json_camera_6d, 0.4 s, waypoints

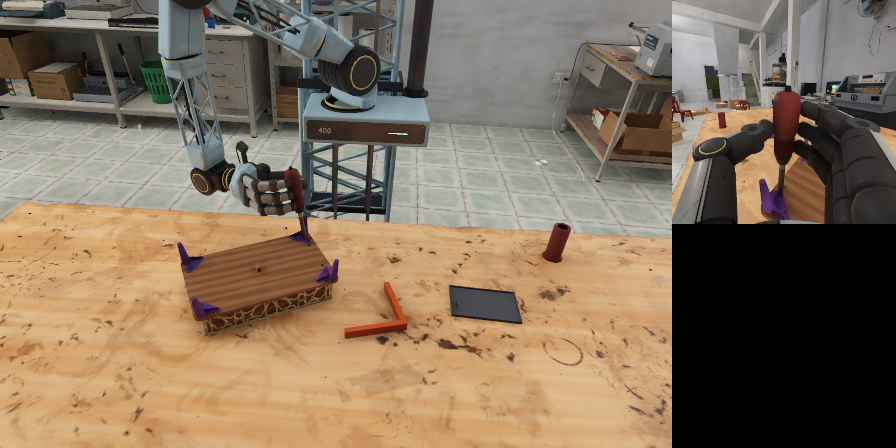R -99 -79 1022, 82 17 -55, -56 48 -68, 29, tips 0 -26 174, 30 27 178, 0 27 178, -30 24 177. Camera 702, 2 -83 -56
{"arm": {"position": [-0.099, -0.079, 1.022], "rotation": [-0.147, -0.860, -0.489, -0.558, 0.481, -0.677], "gripper": 0.029, "thumb": [0.000, -0.026, 0.174], "index": [0.030, 0.027, 0.178], "middle": [0.000, 0.027, 0.178], "ring": [-0.030, 0.024, 0.177]}}

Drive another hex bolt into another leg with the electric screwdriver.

{"arm": {"position": [-0.099, -0.079, 1.022], "rotation": [-0.144, -0.861, -0.489, -0.558, 0.478, -0.678], "gripper": 0.015, "thumb": [0.000, -0.007, 0.168], "index": [0.030, 0.015, 0.175], "middle": [0.000, 0.015, 0.174], "ring": [-0.030, 0.017, 0.175]}}
